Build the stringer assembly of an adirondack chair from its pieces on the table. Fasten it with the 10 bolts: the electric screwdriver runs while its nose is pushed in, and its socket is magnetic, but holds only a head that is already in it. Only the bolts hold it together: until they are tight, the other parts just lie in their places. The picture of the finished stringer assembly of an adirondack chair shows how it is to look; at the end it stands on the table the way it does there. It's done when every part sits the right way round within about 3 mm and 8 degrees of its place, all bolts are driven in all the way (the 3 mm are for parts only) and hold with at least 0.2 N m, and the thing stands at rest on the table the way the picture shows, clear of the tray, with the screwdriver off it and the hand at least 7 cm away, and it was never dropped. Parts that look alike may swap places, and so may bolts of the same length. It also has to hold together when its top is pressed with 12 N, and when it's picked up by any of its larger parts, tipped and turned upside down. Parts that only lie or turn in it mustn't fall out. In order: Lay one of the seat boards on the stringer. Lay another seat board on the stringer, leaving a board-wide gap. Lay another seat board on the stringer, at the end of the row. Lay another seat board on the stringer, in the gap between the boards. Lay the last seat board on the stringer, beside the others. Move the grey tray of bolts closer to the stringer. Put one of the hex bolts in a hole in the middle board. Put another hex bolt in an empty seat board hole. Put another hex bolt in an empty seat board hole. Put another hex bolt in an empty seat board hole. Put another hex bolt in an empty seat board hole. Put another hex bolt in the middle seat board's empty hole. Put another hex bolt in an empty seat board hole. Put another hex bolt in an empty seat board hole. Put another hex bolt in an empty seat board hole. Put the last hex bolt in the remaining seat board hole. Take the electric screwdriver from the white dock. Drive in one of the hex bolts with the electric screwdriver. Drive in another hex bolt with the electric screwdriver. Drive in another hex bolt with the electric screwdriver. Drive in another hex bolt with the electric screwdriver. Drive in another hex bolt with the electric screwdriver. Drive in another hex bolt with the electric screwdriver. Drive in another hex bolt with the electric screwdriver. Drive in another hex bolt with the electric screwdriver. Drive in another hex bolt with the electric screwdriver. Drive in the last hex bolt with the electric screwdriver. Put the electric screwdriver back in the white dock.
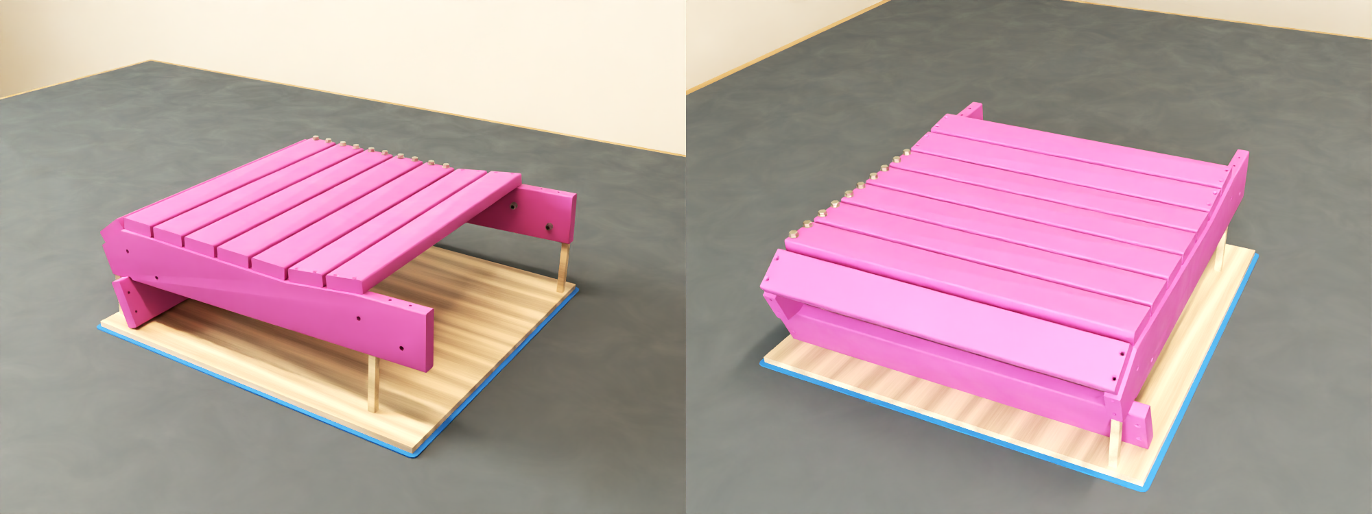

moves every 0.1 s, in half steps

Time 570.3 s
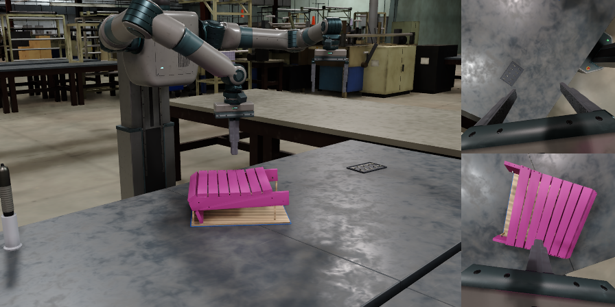C514 R501601653500600503402501480000e434491626 L606567767499600500402499519116e576513846

R405410449498454499500 L604580472499544497500
R397420446500452500500e384448473 L602586475499546497500
R391430445500452500500 L595588476499548497500
R385436444500452500500 L590590478499550497500
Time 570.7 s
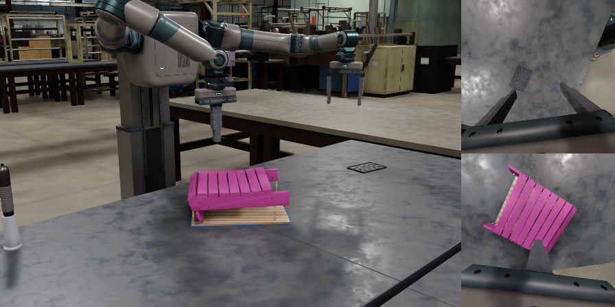C514 R486589645501600502410501457000e416482621 L621580763498600500409499542116e579519838

R382442440498454499500 L582596479499550497500
R380448435497454501500e358496484 L577602481500548496500
R380452432497456501500 L570610482500546496500e511540429
R380456432499460502500e354514496 L565616482500544496500
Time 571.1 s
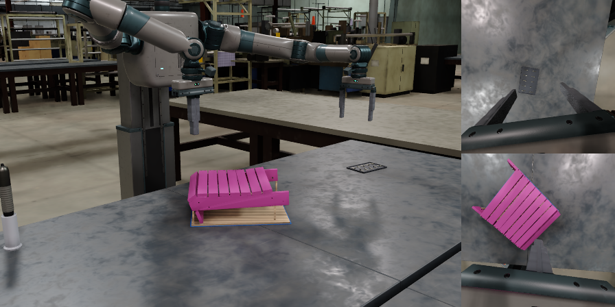C514 R468581635501600501423501436000e394480618 L633596760499600500423499564116e581525828

R378458431499464502500 L558620482499542497500
R377462433499468502500 L553626484499538497500
R380464437499472502500 L546628489499532497500
R389466444500478500500 L538632492499528497500
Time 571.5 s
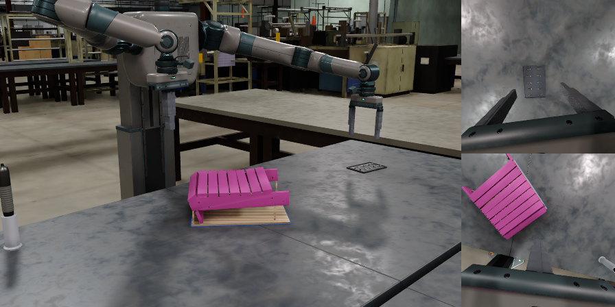C514 R450575625501600500435501424000e371482619 L642615758498600500437499578116e581532817

R406472455500486500500 L525628495499520497500
R424478464499492502500e422526517 L515620496499514497500
R442484473499496502500 L508604497500510496500
R458490481 L504586497
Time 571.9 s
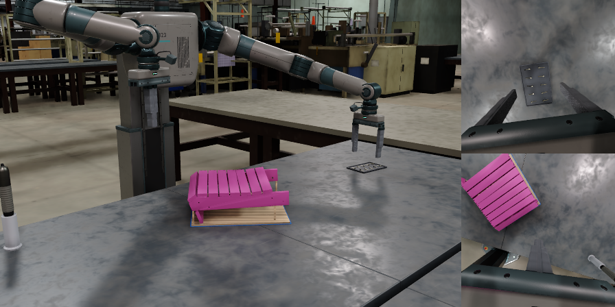C514 R439572619501600500439501421000e356485622 L645633757499600500443500582116e579541807

R474494489 L504562497
R487496495 L501542498
L500524500
L500510500500500500500
